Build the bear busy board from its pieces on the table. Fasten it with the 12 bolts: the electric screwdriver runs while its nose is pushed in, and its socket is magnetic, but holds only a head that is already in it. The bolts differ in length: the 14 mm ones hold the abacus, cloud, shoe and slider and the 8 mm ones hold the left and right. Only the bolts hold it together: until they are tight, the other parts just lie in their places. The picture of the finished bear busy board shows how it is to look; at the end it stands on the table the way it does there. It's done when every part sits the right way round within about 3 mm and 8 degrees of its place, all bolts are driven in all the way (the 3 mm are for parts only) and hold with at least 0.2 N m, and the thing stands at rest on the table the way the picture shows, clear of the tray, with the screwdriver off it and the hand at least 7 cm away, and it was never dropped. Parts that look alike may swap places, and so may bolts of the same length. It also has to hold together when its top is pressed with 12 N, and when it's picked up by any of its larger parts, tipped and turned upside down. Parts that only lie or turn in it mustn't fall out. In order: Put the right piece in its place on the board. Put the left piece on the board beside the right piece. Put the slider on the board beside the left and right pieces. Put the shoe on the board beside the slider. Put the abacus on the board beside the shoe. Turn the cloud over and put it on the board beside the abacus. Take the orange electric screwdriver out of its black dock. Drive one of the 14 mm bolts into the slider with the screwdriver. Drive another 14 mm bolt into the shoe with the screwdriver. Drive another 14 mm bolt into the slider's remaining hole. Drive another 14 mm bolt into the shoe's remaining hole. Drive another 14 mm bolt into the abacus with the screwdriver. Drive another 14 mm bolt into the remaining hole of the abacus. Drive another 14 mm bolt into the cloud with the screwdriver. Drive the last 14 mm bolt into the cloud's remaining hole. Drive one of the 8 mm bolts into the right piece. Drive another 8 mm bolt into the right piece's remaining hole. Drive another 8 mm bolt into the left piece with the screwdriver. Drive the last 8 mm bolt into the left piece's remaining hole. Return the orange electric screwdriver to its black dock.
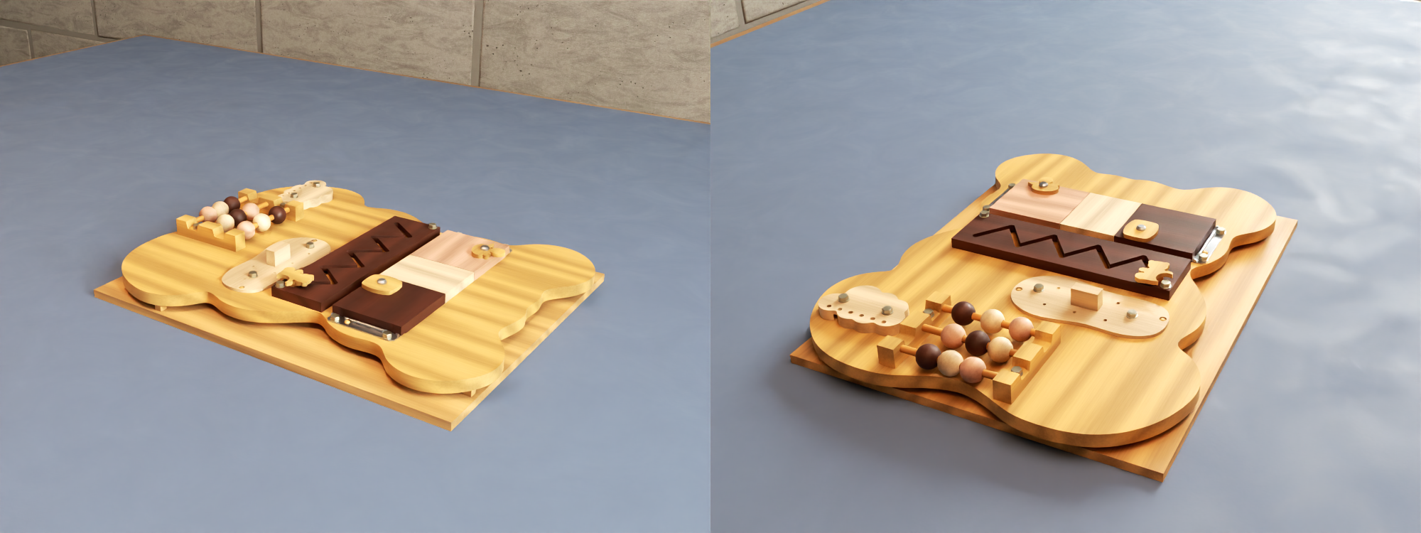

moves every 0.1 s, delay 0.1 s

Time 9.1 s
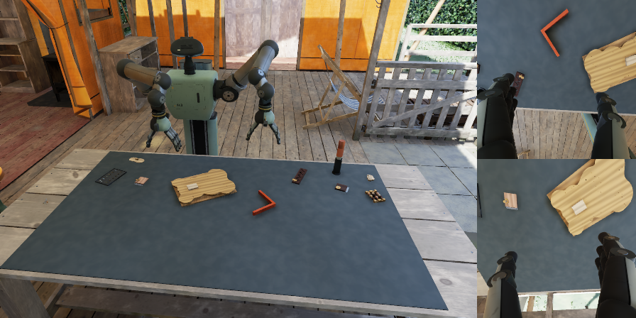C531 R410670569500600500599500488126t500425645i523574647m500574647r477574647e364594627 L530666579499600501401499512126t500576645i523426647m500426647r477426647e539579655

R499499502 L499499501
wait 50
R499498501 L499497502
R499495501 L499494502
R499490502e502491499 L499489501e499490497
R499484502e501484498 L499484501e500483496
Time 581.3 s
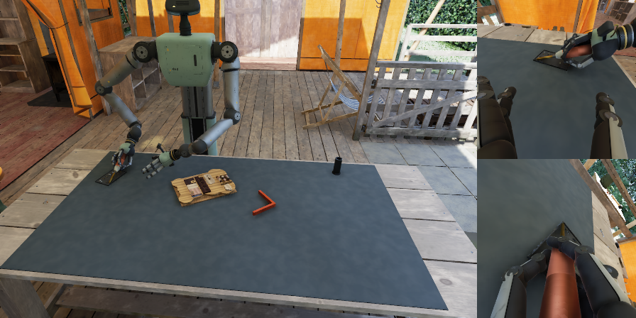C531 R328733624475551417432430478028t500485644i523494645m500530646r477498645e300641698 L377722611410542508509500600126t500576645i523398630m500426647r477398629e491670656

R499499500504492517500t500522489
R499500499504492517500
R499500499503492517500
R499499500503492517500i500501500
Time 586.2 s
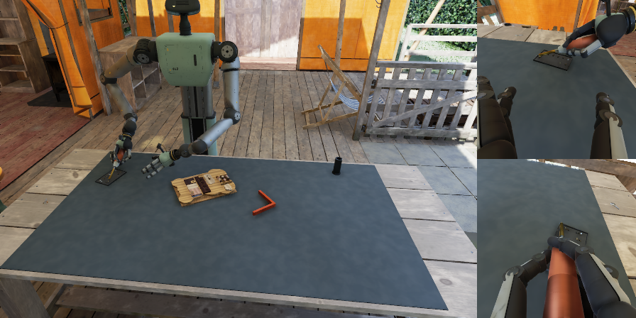C531 R328724624487559420404474497027t500486643i523495645m500531646r477500646e296630720 L377722611410542508509500600126t500576645i523398630m500426647r477398629e491670656

R494482482519474529500
R494482481520473528500
R495482481519472526500
R495482482518471524500
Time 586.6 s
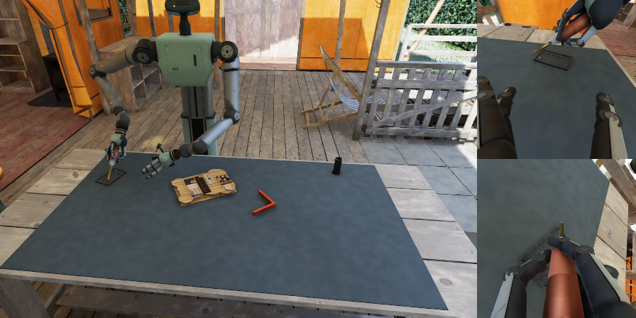C531 R325717616487574434432445452027t500486644i523495645m500531646r477500646e288617708 L376722610410542508509500600126t500576645i523398630m500426647r477398629e491670656

R494482483518470522500i500499500
R494483484519468521500
R493484484519467519500
R494483483519465517500
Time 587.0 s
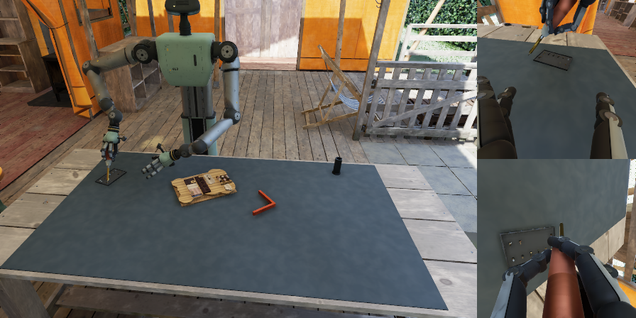C531 R322710609487586450483449416027t500486644i523495646m500531646r477500645e287615699 L377722610410542508509500600126t500576645i523398630m500426647r477398629e491670656

R495481482520463516500
R496482482520463514500
R497483482520463512500i500499499e514515453
R497483483519464509500e511500451
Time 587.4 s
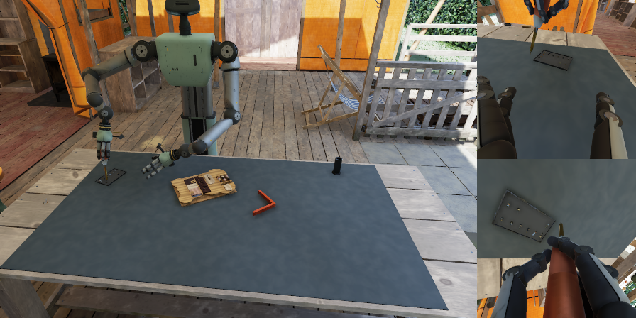C531 R318703601488595470542478412027t500486643i523495646m500531646r477500645e291623683 L377722610410542508509500600126t500576645i523398630m500426647r477398629e491670656

R497483484517466507500e508487453
R499487488513473504500e505481462
R500490492509482502500e503480472
R500493497505491501500
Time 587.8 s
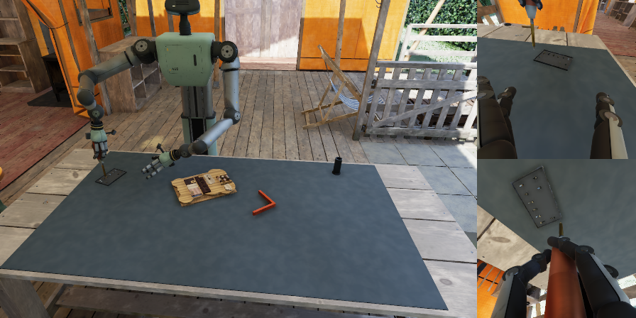C531 R317698595489599487579501438027t500486643i523495645m500531646r477500646e293615667 L377722610410542508509500600126t500576645i523398630m500426647r477398629e491670657

hold
hold
hold
hold
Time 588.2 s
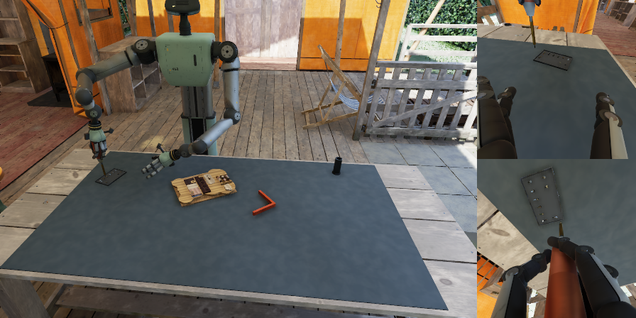C531 R316697595489599490582503442027t500486643i523495645m500531646r477500646e293615666 L377722611410542508509500600126t500576645i523398630m500426647r477398629e491670657

hold
hold
hold
hold
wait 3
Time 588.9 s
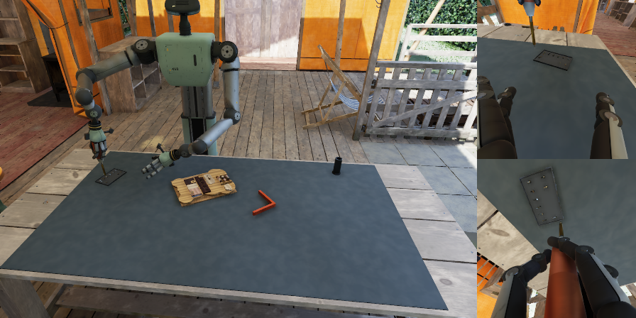C531 R317697595489599490582503442027t500486643i523495645m500531646r477500646e293615666 L377722610410542508509500600126t500576645i523398630m500426647r477398629e491670657

hold
hold
hold
hold
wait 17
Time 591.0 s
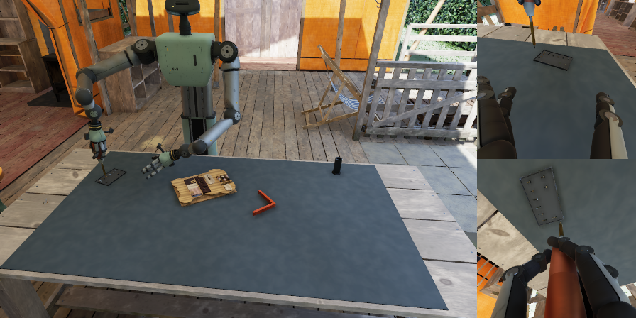C531 R317697595489599490582503442027t500486643i523495645m500531646r477500646e293615666 L377722610410542508509500600126t500576645i523398630m500426647r477398629e491670657

B500501500
B500506500
B501514500
B502522500
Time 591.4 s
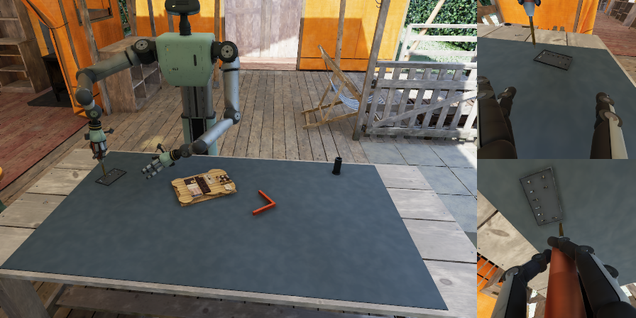C531 R318697595490599490582502442027t500486643i523495645m500531646r477500645e296615666 L378722610410542508509500600126t500576645i523398630m500426647r477398629e494670656

B502530500
B502537500
B503543499
B504550499
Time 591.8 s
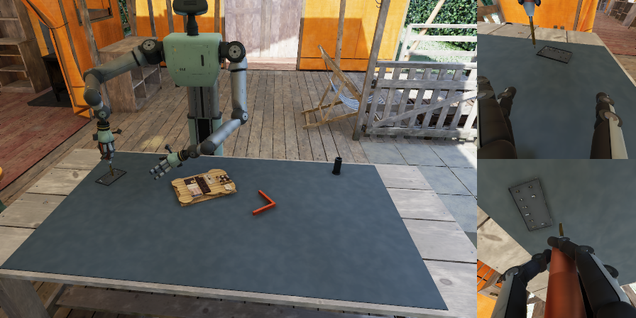C531 R332697592489599490582503442027t500486643i523495645m500531646r477500646e312615663 L392722608410542508509500600126t500576645i523398630m500426647r477398629e510670654

B504555499
B504559500
B504563500
B504567500
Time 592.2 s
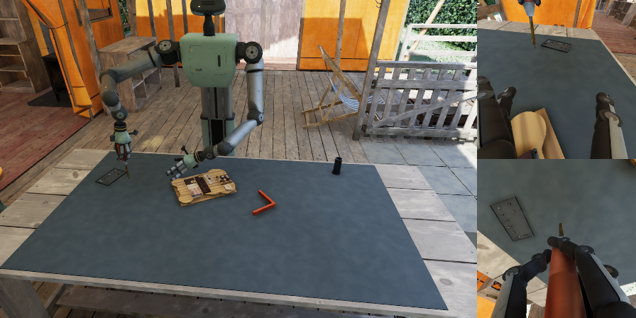C531 R357697588489599490582503442027t500486643i523495645m500531646r477500646e337615659 L417722604410542508509500600126t500576645i523398630m500426647r477398629e535670649

B504569499
B504569499
B505569499
B505569500
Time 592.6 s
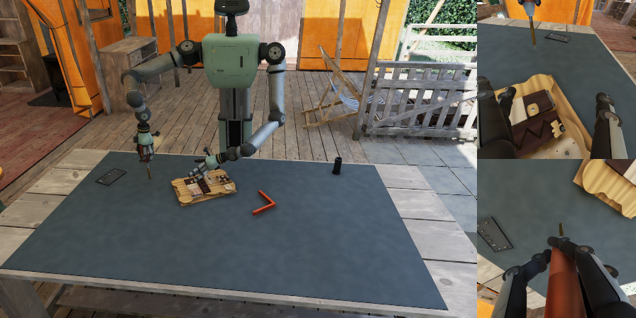C531 R387697584489599490581503442027t500486643i523495645m500531646r477500646e368615655 L447722600410542508509500600126t500576645i523398630m500426647r477398629e566670645

B504566500
B504564500
B504561499
B504556499
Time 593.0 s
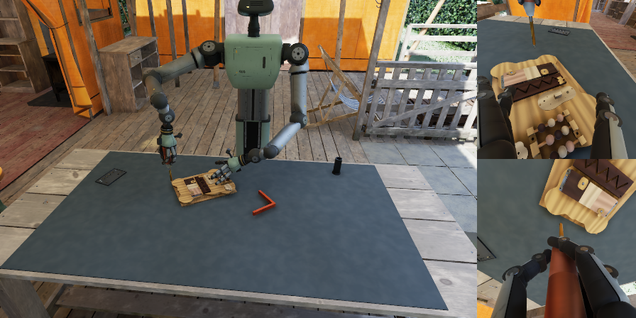C531 R415697580489599490581503442027t500486643i523495645m500531646r477500646e395615651 L475722595410542509509500600126t500576645i523398630m500426647r477398629e593670640

B503551500
B503545500
B503538499
B502531499
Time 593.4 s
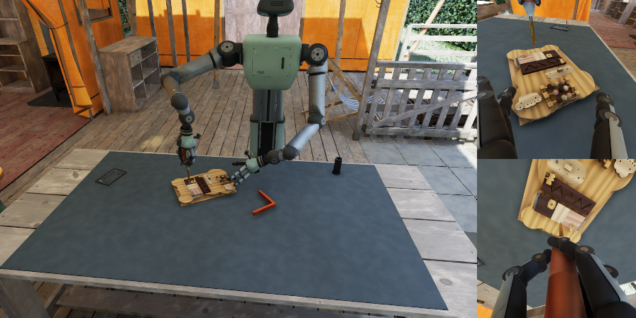C531 R437697576489599490581503442027t500486643i523495645m500531646r477500646e415615648 L497722592410542509510500600126t500576645i523398630m500426647r477398629e613670637

B501523500
B501515500
B501507500
hold
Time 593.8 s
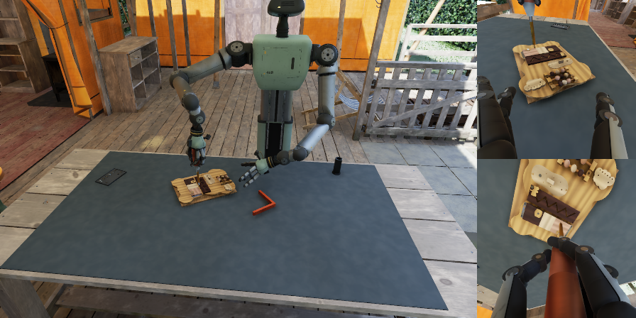C531 R446697575489599490581503442027t500486643i523495645m500531646r477500646e423615647 L506722590410542509510500600126t500576645i523398630m500426647r477398629e621670635

R499499501
hold
hold
hold
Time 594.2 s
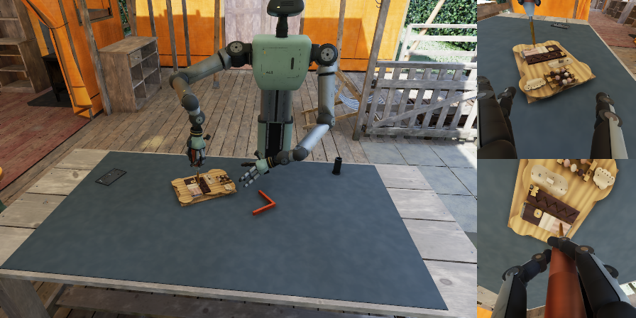C531 R445697575489599490581503442027t500486643i523495645m500531646r477500646e423615647 L505722590410542509510500600126t500576645i523398630m500426647r477398629e620670635

hold
hold
hold
hold
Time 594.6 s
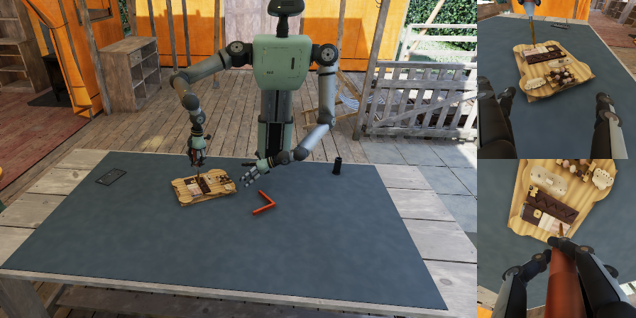C531 R445697575489599490581503442027t500486643i523495645m500531646r477500646e423615646 L506722590410542509510500600126t500576645i523398630m500426647r477398629e621670635

hold
hold
hold
hold
hold
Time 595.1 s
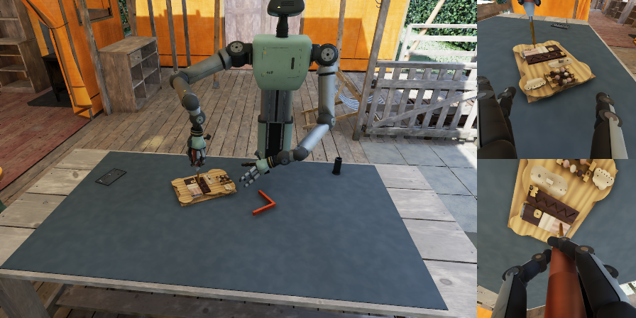C531 R445697575489599490581503442027t500486643i523495645m500531646r477500646e423615646 L505722590410542509510500600126t500576645i523398630m500426647r477398629e621670635

R503497500
R506495498e502496493
R509494494500500501500e503492488
R512493491499500501500e505492485
R515495490499499501500e506494483
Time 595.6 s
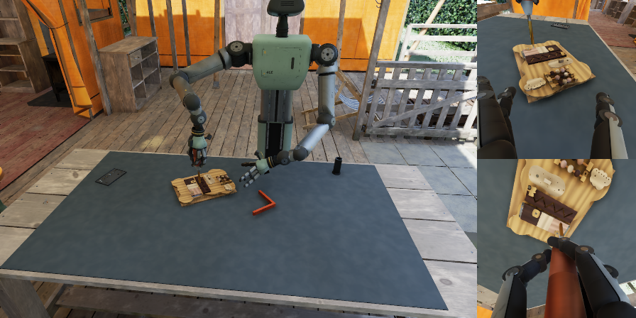C531 R448696573489599490581503442027t500486643i523495645m500531646r477500646e424612642 L505722590410542509510500600126t500576645i523398630m500426647r477398629e621669635

R515498491e507495483
R513501493500500501500
R509503496499500501500e506498489
R506505499
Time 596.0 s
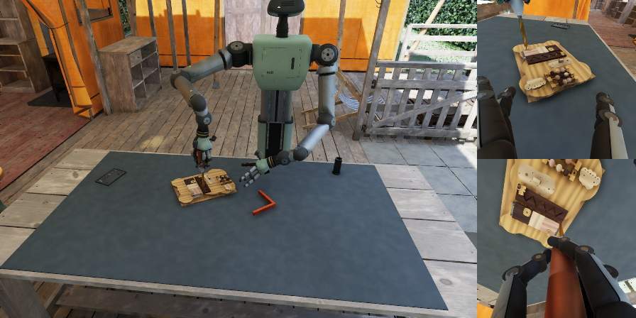C531 R453697569487599489581504442027t500486643i523495645m500531646r477500646e426611637 L505722590410542509510500600126t500576645i523398630m500426647r477398629e621670635

R503504500e502497495
R502503501
R501499501
hold
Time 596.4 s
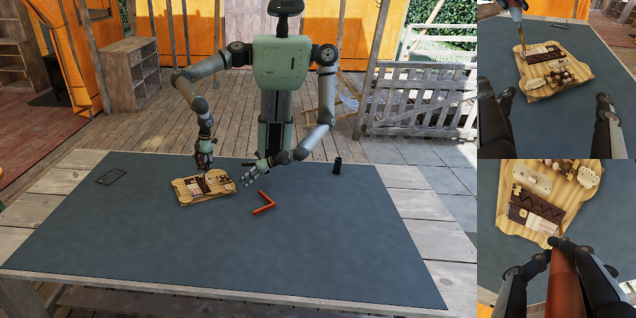C531 R454699568487598488582504442027t500486643i523495645m500531646r477500645e426610636 L505722590410542509510500600126t500576645i523398630m500426647r477398629e621670635

hold
hold
hold
hold
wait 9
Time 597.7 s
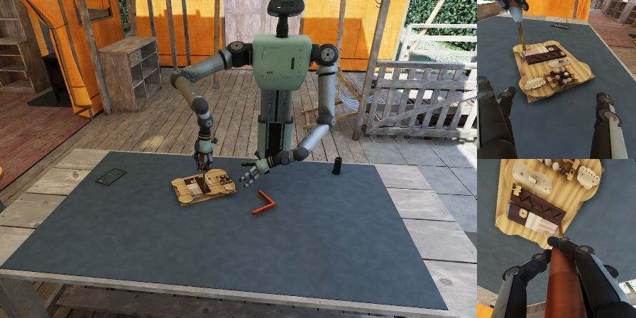C531 R454699568487598488582504442027t500486643i523495645m500531646r477500645e426610636 L505722590410542509510500600126t500576645i523398630m500426647r477398629e621670635

hold
hold
hold
hold
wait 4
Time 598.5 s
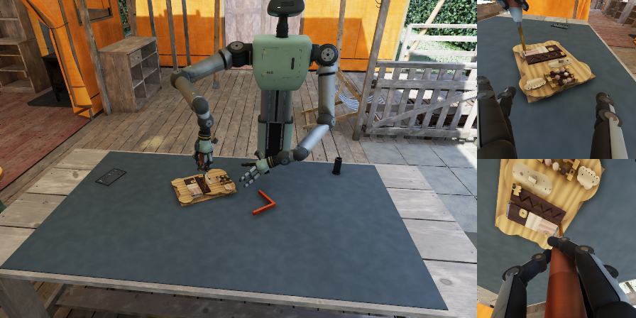C531 R454699568487598488582504442027t500486643i523495645m500531646r477500645e426610636 L505722590410542509510500600126t500576645i523398630m500426647r477398629e621670635

hold
hold
Rr500497499
hold
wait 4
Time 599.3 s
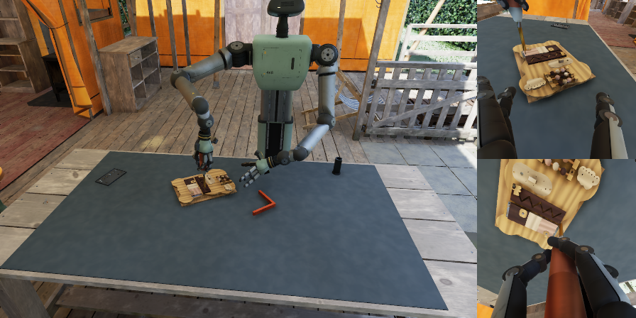C531 R454699568487598488582504442027t500486643i523495645m500531646r477500646e426610636 L505722590410542509510500600126t500576645i523398630m500426647r477398629e621670635

hold
hold
hold
Rt500520490
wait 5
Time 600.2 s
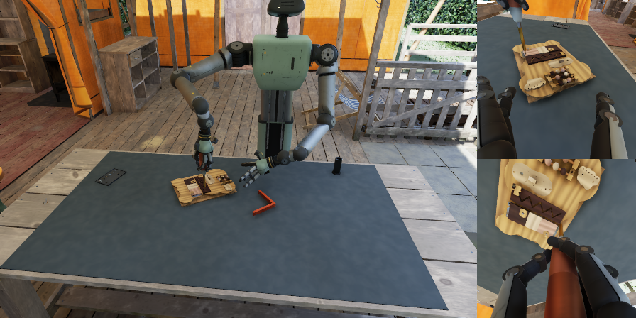C531 R454699568487598488582504442027t500486644i523495645m500531646r477499646e426610636 L505722590410542509510500600126t500576645i523398630m500426647r477398629e621670635

hold
hold
R501499500501500501500
R502502496503500504500e511500483
R503505493505500506500
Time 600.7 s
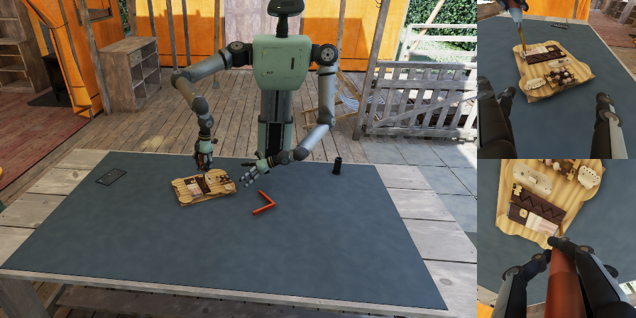C531 R454700568485598491582507443027t500486644i523495645m500531646r477499646e428610633 L505722590410542509510500600126t500576645i523398630m500426647r477398629e621670635

R507506493505500507500e520498471
R508505496504500507500
R505502499502500504500e512495484
R502501502
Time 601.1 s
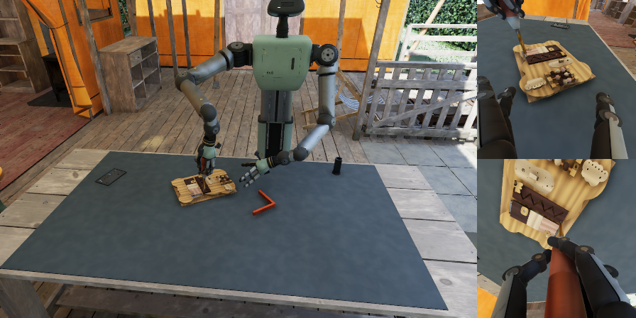C531 R456703565476597497580518443027t500486644i523495645m500531646r477499646e435609624 L506722590410542509510500600126t500576645i523398630m500426647r477398629e621670635

R500500501e502495495
R500500501
R502500500e503496495
R503499499
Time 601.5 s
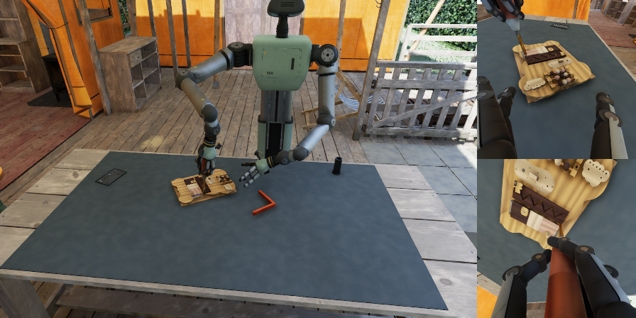C531 R456703565476597497580518443027t500486643i523495645m500531646r477499646e435607623 L505722590410542509510500600126t500576645i523398630m500426647r477398629e621670635

R503499500e504495495
hold
Re502494496
R500497503
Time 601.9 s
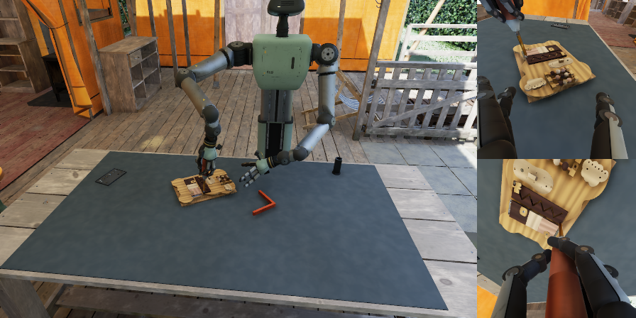C531 R456704565476597497580518443027t500486644i523495645m500531646r477499646e435605622 L505722590410542509510500600126t500576645i523398630m500426647r477398629e620670635

R497496503497500497500
R493497505496500494500
R490498508495500493500
R491499508494500493500
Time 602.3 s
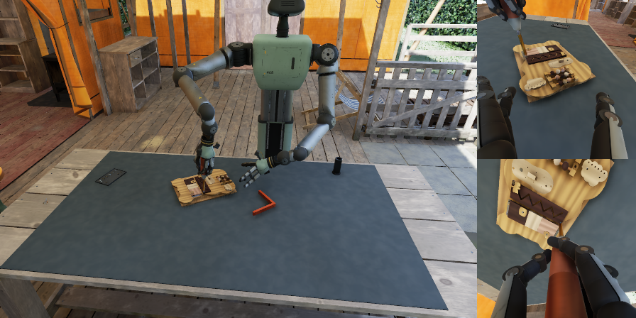C531 R453704566483598492581509443027t500486644i523495645m500531646r477499646e429604629 L505722590410542509510500600126t500576645i523398630m500426647r477398629e621670635

R496499505496500495500
Rr500498499
R502497500
hold
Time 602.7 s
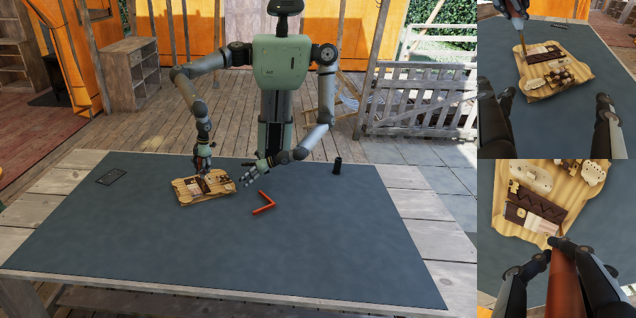C531 R452704567488599489582504442027t500486644i523495645m500531646r477499646e426604633 L505722590410542509510500600126t500576645i523398630m500426647r477398629e621670635

hold
hold
hold
hold
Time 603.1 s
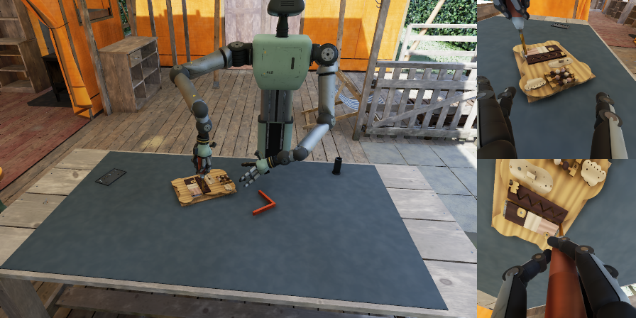C531 R452704567487599489582504442027t500486644i523495645m500531646r477499646e426604633 L505722590410542509510500600126t500576645i523398630m500426647r477398629e621670635

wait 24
R501499501
R501502501
R501504501
R501504501
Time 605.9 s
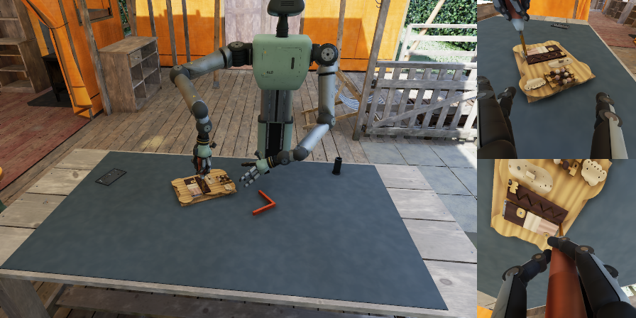C531 R452705567487599489582504442027t500486644i523495645m500531646r477499646e427605633 L505722590410542509510500600126t500576645i523398630m500426647r477398629e621670635

R501504501
R501505502
hold
hold
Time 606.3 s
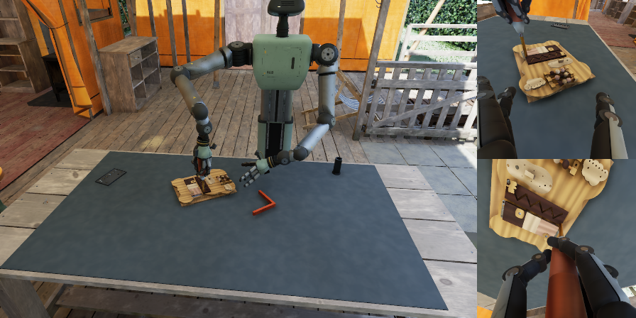C531 R452706567487599489582504442027t500486644i523495645m500531646r477499646e427605633 L506722590410542509510500600126t500576645i523398630m500426647r477398629e620670635

R501503501
hold
R501503502
R501504502
